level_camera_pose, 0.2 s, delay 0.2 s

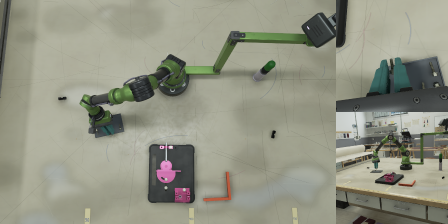R -271 1294 142, 26 84 -47, -96 20 -18, 14. Camera 1364, 1 98 18, 100 -1 0
R432823286526584453404520482014

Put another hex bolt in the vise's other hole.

R455819277534593486408536518000
